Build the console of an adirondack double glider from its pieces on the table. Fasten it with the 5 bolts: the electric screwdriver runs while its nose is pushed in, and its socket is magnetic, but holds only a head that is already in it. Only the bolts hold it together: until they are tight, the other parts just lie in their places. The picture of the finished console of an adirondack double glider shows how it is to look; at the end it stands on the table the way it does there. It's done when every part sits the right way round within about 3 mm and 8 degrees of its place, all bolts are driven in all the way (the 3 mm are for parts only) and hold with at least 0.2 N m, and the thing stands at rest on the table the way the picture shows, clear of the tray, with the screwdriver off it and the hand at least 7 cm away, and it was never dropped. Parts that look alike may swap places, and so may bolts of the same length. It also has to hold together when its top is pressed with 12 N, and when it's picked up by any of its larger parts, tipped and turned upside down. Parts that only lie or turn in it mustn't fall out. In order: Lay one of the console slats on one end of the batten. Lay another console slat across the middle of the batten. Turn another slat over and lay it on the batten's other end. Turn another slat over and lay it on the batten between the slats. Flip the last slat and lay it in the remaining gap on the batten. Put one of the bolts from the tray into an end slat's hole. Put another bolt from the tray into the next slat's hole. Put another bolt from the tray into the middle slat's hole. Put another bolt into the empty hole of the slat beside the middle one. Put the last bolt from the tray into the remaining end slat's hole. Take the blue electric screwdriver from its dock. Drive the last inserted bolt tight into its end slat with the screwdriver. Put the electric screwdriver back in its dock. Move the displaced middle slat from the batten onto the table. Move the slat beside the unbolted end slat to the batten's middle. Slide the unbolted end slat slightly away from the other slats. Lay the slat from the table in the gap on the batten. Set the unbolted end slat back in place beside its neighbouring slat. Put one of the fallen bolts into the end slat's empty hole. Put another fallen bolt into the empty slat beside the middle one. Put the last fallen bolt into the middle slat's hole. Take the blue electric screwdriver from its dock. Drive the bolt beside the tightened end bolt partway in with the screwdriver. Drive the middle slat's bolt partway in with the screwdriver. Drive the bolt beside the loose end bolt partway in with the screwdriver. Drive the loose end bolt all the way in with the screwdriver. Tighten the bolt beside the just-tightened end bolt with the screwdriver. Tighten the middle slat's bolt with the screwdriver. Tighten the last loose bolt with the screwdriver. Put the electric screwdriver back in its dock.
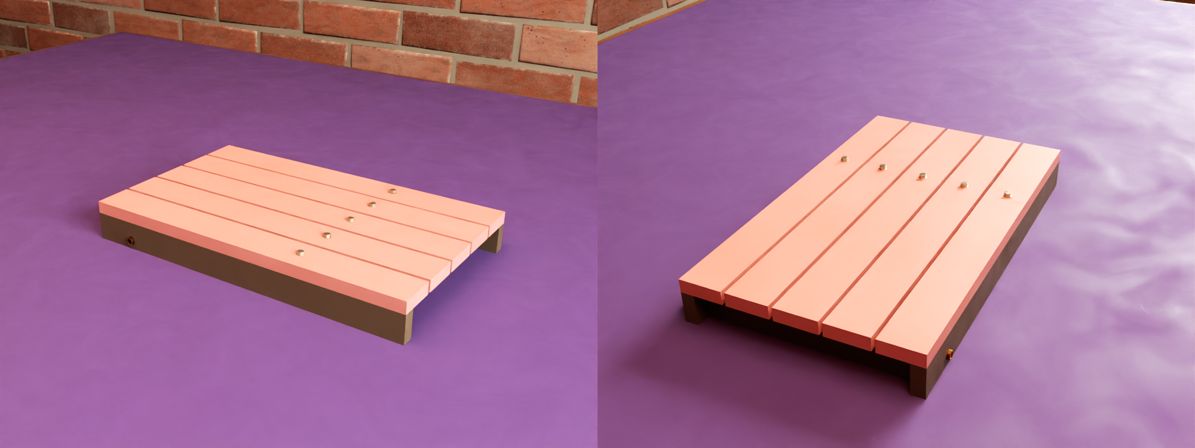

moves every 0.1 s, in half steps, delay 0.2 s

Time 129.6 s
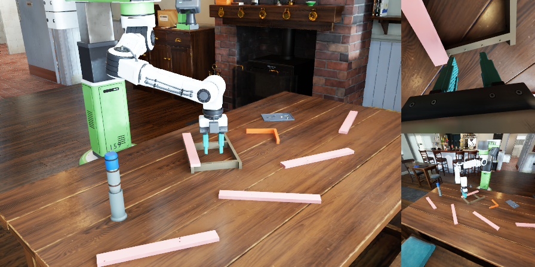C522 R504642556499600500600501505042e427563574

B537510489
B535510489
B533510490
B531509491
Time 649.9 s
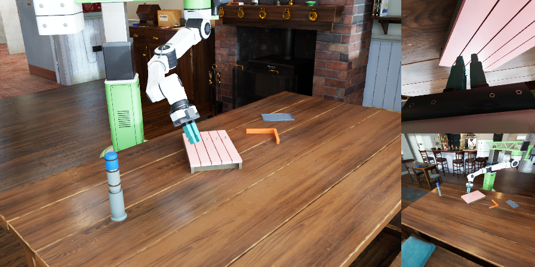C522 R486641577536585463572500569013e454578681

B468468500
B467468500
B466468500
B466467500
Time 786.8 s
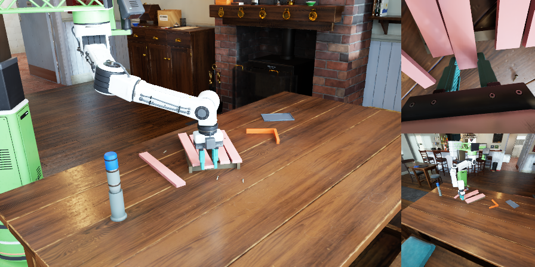C522 R499653549499600500598500520034e419572557

hold
hold
hold
hold
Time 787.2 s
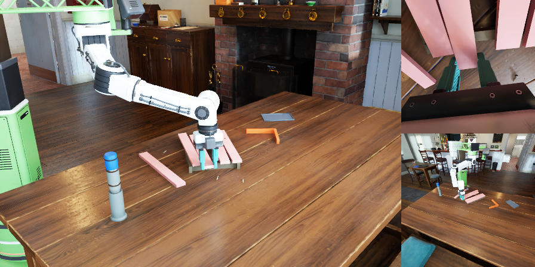C522 R499653549499600500598500520034e419572557

hold
hold
hold
hold
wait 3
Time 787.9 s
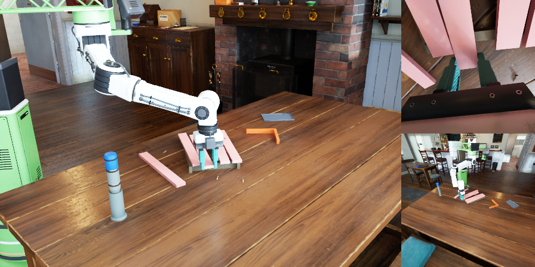C522 R499653549499600500598500520034e419572557

hold
R500494500
R500484500
R500466500
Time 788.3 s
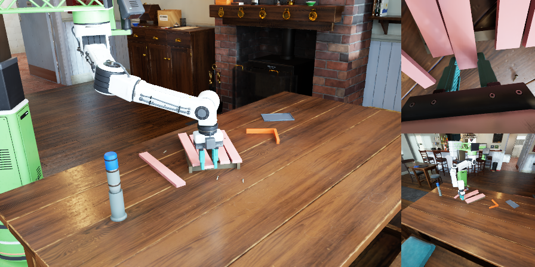C522 R499653549499600500598500520034e419572557

R500452500
R496442496
R489438488503498500500
R477444480503494500500
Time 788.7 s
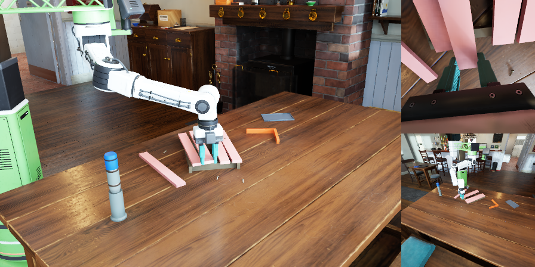C522 R499646549500600500598500520034e419569556

R466454471501492501500
R448464461501488501500
R436472450500486500500
R428482444501484499500
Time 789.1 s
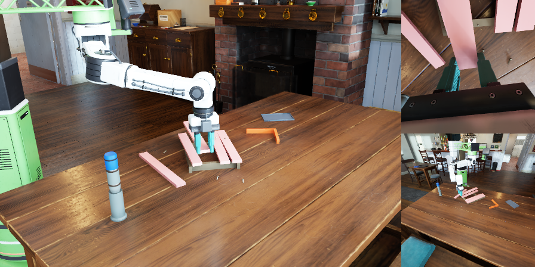C522 R494635545499600500597501523034e414562554

R425488444503482500500
R424496442501482501500
R425502441500484500500
R428512441500484500500
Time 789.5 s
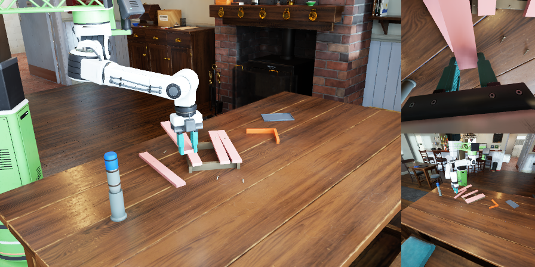C522 R480631534500600501594500535034e400559551

R432518443501484501500
R443524449501486501500
R451532458501490501500
R465542470501492501500
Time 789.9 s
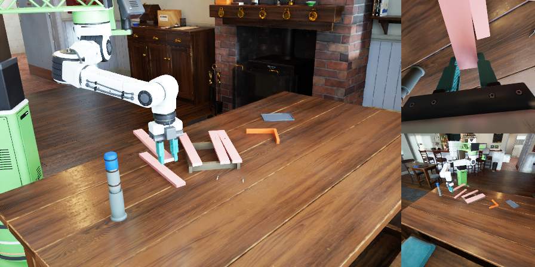C522 R464633521500600500588500547034e388561550

R477548480500494500500
R489556494
R496562501
R500562503
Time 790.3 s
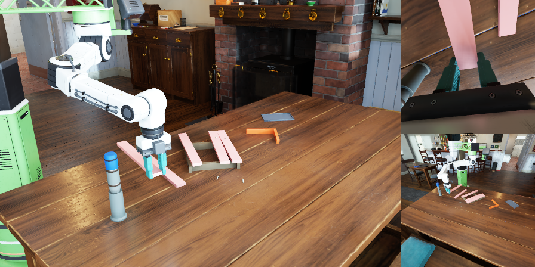C522 R457642514500600501585500553034e385566550

R500554500
R500542500501500501500
R499530501
R500516503
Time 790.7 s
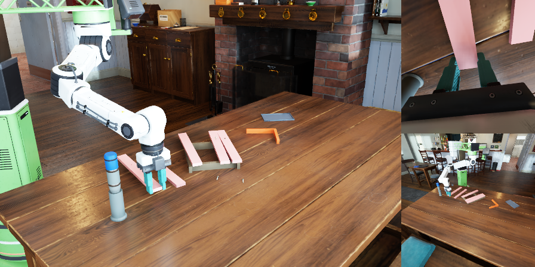C522 R456655514500600500585500553034e386573551

R499508501
hold
hold
hold
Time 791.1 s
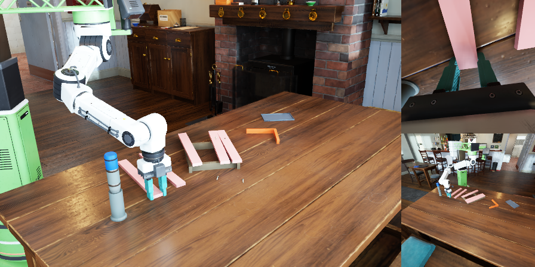C522 R456659514499600500585500553034e387576551

hold
hold
hold
R500502500500500500514
R500502500500500500513
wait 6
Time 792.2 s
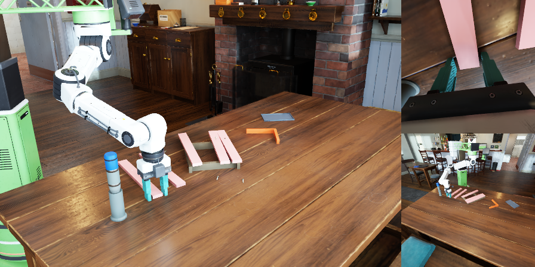C522 R456659513500600500585500553047e387576551

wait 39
R501496501
R500488503
R495476507
R488468514
R479464530
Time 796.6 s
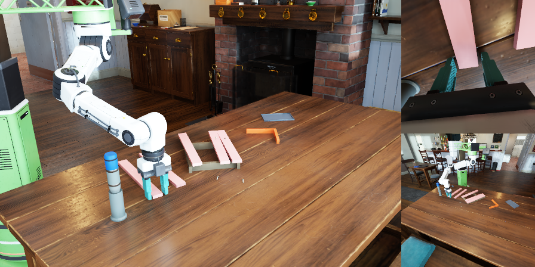C522 R456658514500600500585500553047e387575551

R471464548
R460470563
R455478576
R453488583e433488512
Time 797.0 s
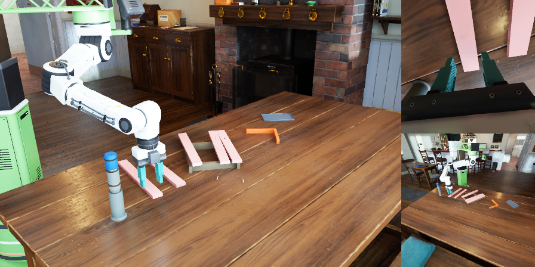C522 R451650522500600500585500553047e379570551

R453496583
R458502573
R463508563
R471506545
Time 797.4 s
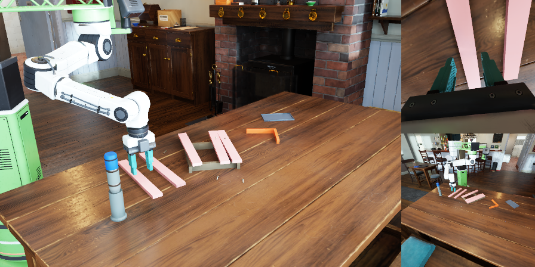C522 R441648538500600500585500553047e365566553

R482504527
R491502514
R497502506
hold
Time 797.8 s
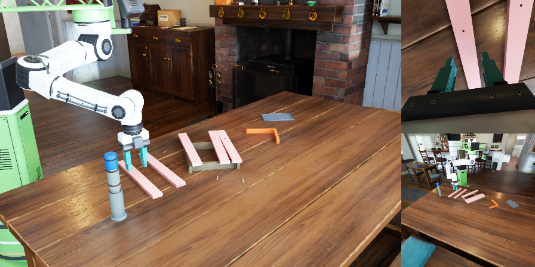C522 R436649547500600500585500553047e358565555

hold
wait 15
R501502499
R502506496
R503514494
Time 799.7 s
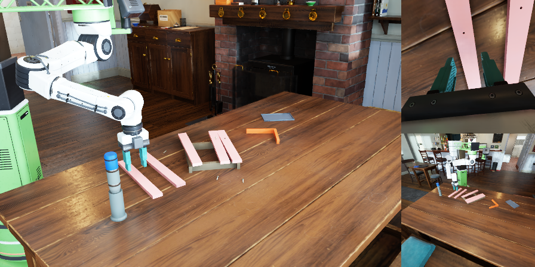C522 R435650547499600500585500553047e357565555

R505522493
R506526492
R506526495
R503520497
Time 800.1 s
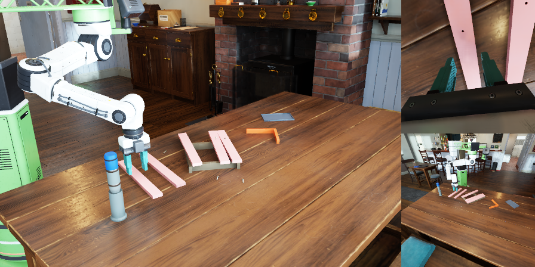C522 R436653546499600500585500553047e359567554

R501514499
R500508500
hold
hold
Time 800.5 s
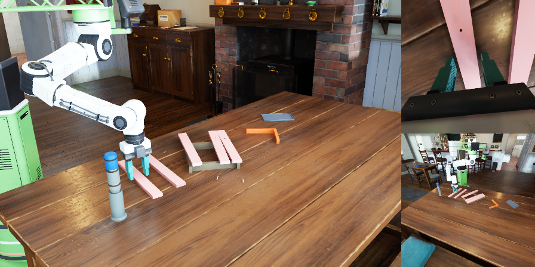C522 R437657545499600500585500553047e360570554

R500500500500500500460
R500500500500500500460
R500500500500500500460
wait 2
R500498500500500500460
R501498501500500500466
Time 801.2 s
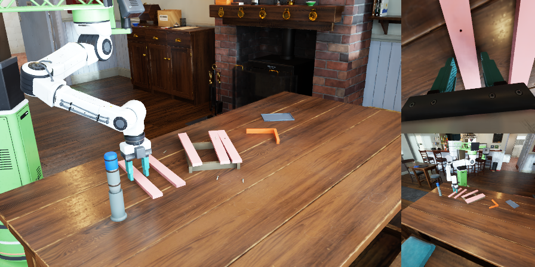C522 R437658545499600500585500553042e360570554

hold
hold
hold
hold
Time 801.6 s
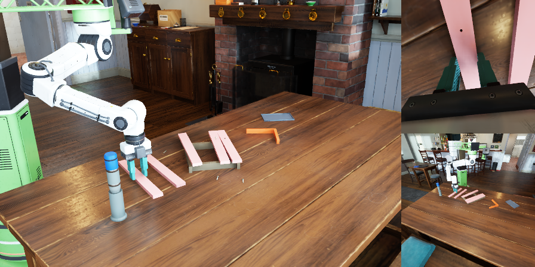C522 R437658545499600500585500553034e360570554

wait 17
R500492500
R499484499
R499472499
R500458500
R510448508500502500500
R522446518500504500500
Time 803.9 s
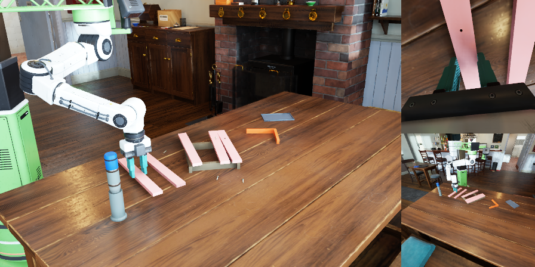C522 R437655545499600500585500553034e360568554

R537450529500508500500
R550454538500510500500
R565464549500512500500e556492487
R575474556500514500500
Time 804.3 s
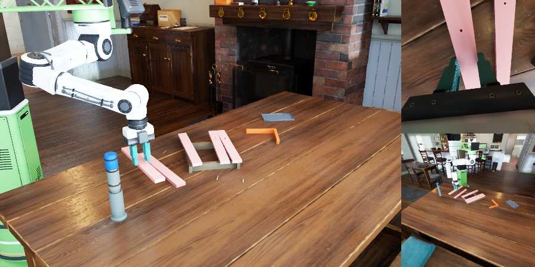C522 R441644548500600500586500550034e362562553

R576484561500516500500
R576492561501516499500
R578492562501514499500
R578496562500514500500
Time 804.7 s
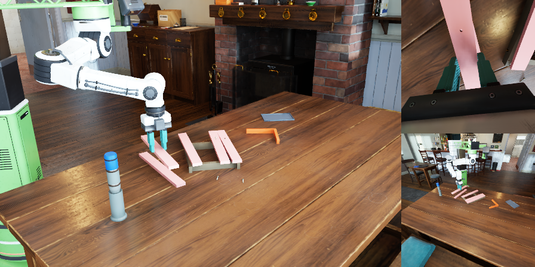C522 R456638560499600500591501541034e377560550

R578502562500516500500
R576506561499516499500
R576508561499514499500
R576512561501514499500
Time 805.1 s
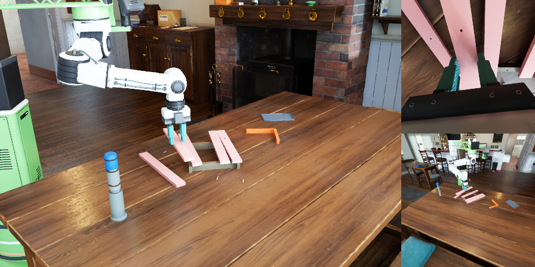C522 R473637573499600500595501530034e395562550

R576516561501516499500
R572516559500514500500
R560516548499512499500
R543520536499508499500
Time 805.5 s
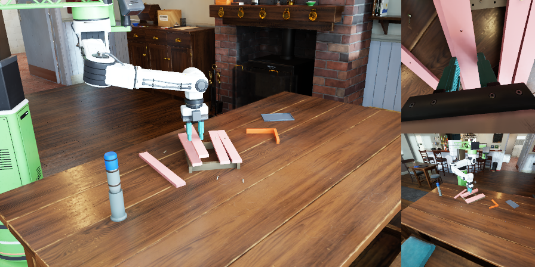C522 R489640586499600501598501519034e415565554

R526518523500506500500
R515512511
R506504503
hold
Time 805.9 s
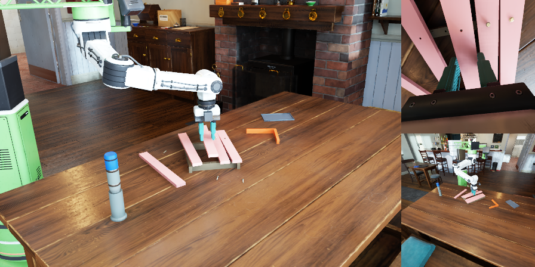C522 R499645595499600500599501512034e427568560

hold
hold
hold
hold
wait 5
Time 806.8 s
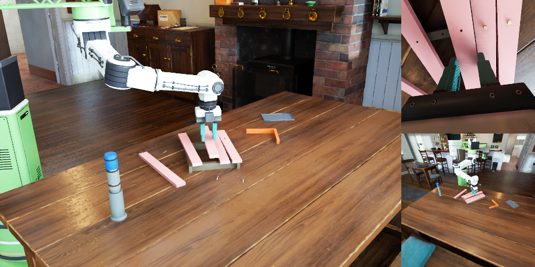C522 R499645595499600500599501512034e427568560

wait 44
R499500499
R500502497
R500504494
R500506494
R499508496
R499508496500498500500
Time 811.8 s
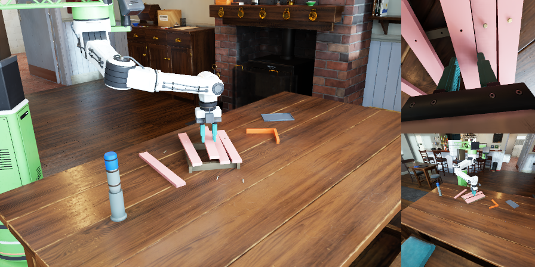C522 R500646594499600500599501512034e427569560

R499510499
R499510499
R500508500
R500506500
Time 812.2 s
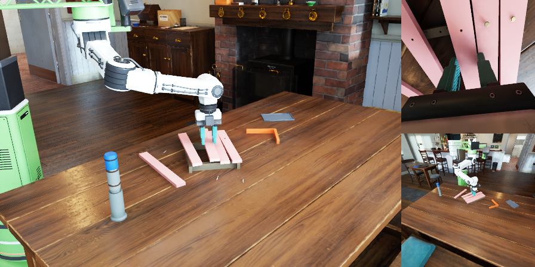C522 R499649594499600500599501513034e427570560

R500506500
R500504500
R500502500
R500498500
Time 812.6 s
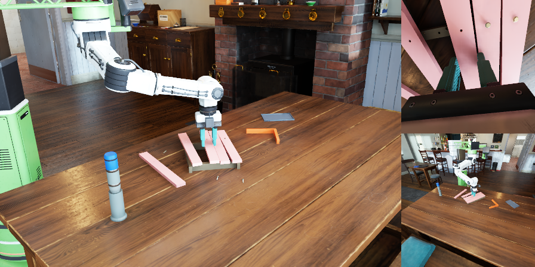C522 R499650594499600500599501513034e427571560

hold
hold
hold
hold
hold
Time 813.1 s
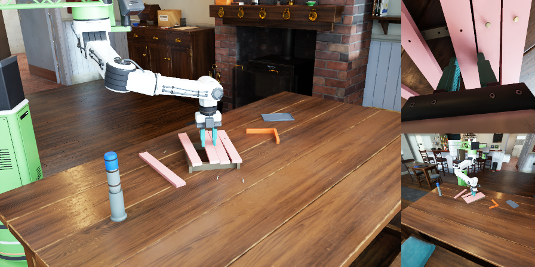C522 R499650594499600500599501513034e427571560

hold
R500500500500500500514
R500500500500500500508
hold
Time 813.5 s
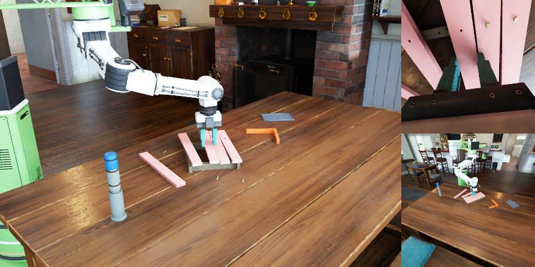C522 R500650594499600500599501513034e427571560

hold
hold
hold
hold
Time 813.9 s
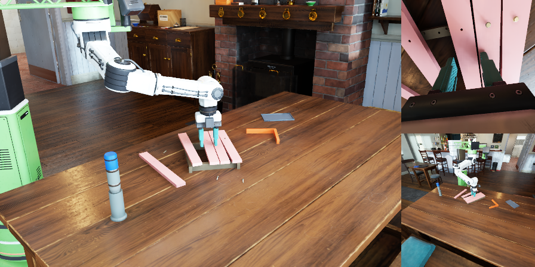C522 R500650594499600500599501513048e427571560

hold
hold
hold
hold
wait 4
